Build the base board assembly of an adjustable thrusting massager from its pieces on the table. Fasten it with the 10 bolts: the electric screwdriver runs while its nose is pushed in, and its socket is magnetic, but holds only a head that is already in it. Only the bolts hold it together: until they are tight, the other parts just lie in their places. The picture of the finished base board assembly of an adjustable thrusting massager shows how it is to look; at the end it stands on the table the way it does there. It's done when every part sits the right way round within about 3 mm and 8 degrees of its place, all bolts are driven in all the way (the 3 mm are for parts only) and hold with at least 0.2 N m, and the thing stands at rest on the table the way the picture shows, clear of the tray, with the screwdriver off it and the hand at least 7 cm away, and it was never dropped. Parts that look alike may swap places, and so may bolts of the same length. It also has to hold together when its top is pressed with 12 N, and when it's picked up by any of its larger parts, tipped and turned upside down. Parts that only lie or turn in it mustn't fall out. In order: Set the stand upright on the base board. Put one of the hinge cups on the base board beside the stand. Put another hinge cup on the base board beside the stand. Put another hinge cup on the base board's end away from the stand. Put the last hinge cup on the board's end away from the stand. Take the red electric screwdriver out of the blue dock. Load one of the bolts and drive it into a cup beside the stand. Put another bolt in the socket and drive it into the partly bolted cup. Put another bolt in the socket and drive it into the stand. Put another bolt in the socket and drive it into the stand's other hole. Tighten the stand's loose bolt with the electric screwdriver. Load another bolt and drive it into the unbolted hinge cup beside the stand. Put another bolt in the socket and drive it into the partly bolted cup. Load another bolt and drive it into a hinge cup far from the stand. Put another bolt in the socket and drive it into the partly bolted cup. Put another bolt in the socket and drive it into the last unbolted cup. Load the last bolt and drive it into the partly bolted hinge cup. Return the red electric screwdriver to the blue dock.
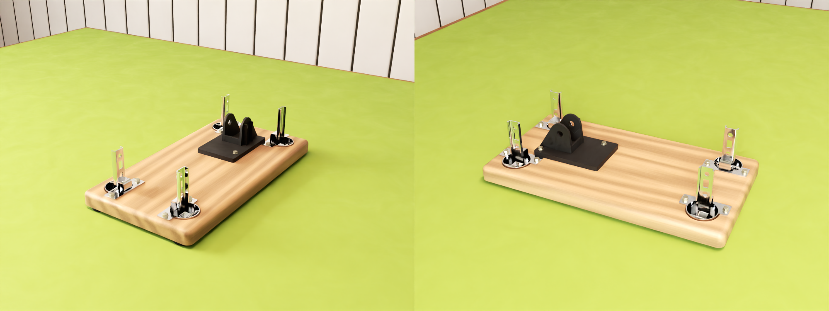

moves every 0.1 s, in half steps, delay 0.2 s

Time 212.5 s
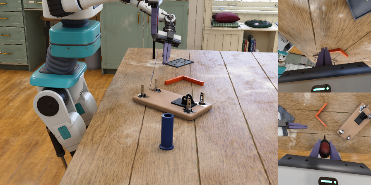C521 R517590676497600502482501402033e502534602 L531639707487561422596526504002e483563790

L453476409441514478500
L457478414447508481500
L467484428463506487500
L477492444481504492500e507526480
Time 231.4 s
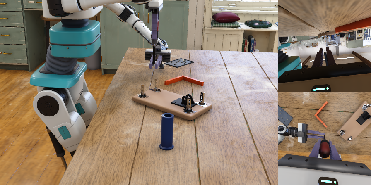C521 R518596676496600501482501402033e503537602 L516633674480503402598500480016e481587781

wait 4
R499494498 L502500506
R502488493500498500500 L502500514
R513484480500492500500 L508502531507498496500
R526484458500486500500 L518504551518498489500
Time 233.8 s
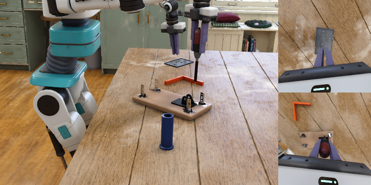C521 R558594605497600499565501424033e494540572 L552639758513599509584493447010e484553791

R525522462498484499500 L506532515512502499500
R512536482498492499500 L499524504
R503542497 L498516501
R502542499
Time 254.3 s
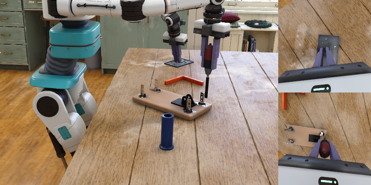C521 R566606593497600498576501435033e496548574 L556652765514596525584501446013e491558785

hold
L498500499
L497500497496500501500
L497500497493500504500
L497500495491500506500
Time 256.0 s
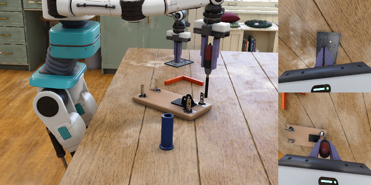C521 R566606593498600498576501435033e496548574 L554653763496600496584501446005e490560785

hold
hold
hold
hold
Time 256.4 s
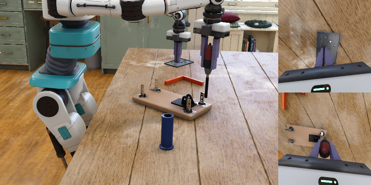C521 R566606594498600498576501435033e496548574 L554653763497600496584501446005e490560785

hold
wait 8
R500492500 L498500501
R500480500 L498492499500500500500
R501462502 L493476487494498502500
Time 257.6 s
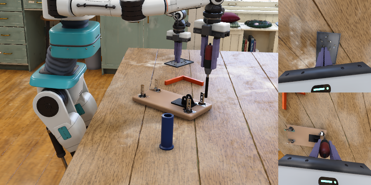C521 R566606594497600498576501435033e496548574 L555653763497600496584501446002e490560785

R498450507500502500500 L487464472485496504500
R488452524500508500500 L475470444473492507500
R474462544500516500500 L465482420461490510500
R461476564500524500500 L457484406454488512500
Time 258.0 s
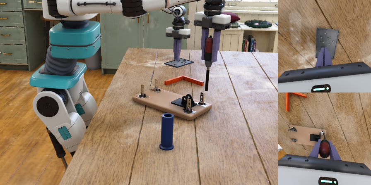C521 R565597595498600498575501433033e496545575 L552648758495599488585498448002e488558787

R450486579500528500500 L455482400450486515500
R444492587501532502500 L455482398448488516500
R445494589501534502500 L455484398448488516500e486518508
R447494590501534502500 L455484398451488517500
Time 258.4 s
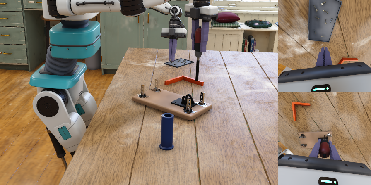C521 R556593610498600498561500420033e495543573 L543645736488588454591491459002e484561790

R446492593502534501500 L455480398451490519500
R445490591502534499500 L455478398449492519500
R445490591500532500500e511478532 L454476402449492519500
R445490591501532502500e510464537 L454476404452492521500
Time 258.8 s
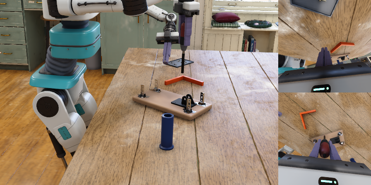C521 R544592631497600499538500407033e496543576 L532640713483563424595490470002e481566791

R445492589501534502500 L455478406452492521500
R444492587500534500500 L457480408456494520500
R442492587500534500500 L464482416461496518500
R444492587502534499500 L474486430474498511500
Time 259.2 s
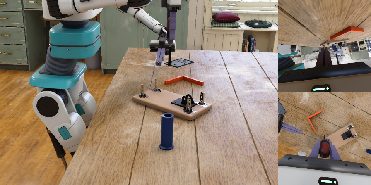C521 R531590652497600500513500401033e499538584 L522635691481528406598496479002e480576789

R448494584502532501500 L481494445485498506500e508522481
R458502567501524502500 L488498462
R470512545500518500500 L494500479
R485516522 L497500490
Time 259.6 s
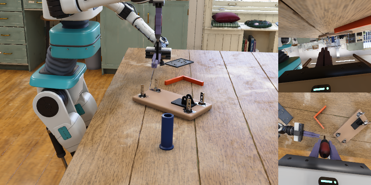C521 R520589671497600501489500401033e502536597 L517633676481509402598500481002e481585784

R496514507
R501508502
R500502500
hold
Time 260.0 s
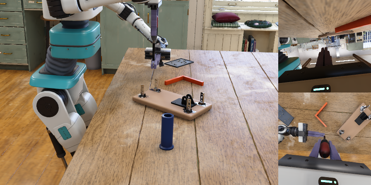C521 R517592676497600501483500402033e502536602 L516633674481509402598500481002e481585783

R499498498500502500500
hold
hold
hold
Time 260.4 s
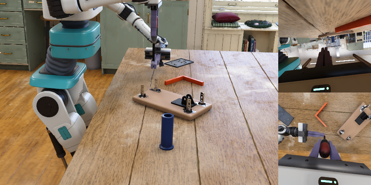C521 R517593676497600501482501402033e502537602 L516633675481509402598500481002e481585783

hold
L500500500500500500509
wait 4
L500498500500500500509
hold
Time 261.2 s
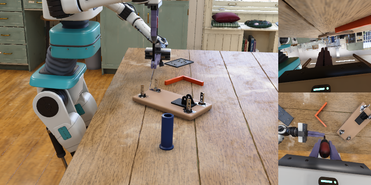C521 R517593676497600501482501402033e502537602 L516633675481509402598500481003e481585783

L500500500500500500509
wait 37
R500502500
R501506498
R499508498
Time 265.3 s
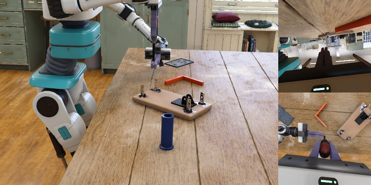C521 R517593676497600501482501402033e502537602 L516633675481509402598500481003e481585783

R499508498
R500508500
R500508500 L500500500498500501500
R498506501 L500500500492500502500
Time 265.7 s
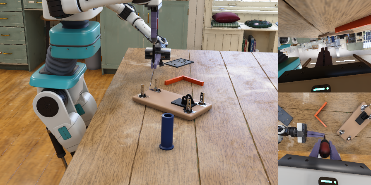C521 R517594675497600501482500402033e502538601 L516633675481509402598500481003e481585783

R498504501 L499496498488500501509
hold
R499500502
R499500504
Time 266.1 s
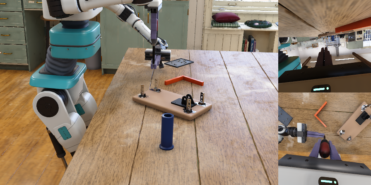C521 R517596675497600501482501402033e503538601 L516633674481504402598500481003e481587782

R499500504
R501500504
R502502501
R502506499
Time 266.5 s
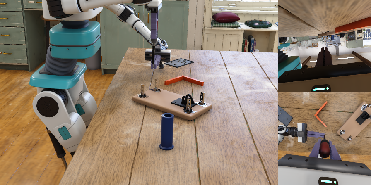C521 R517596676497600501482500402033e503538602 L516633674481504402598500481003e481588782

R501510498
R501512496 L500496500
R503510495
R503510495
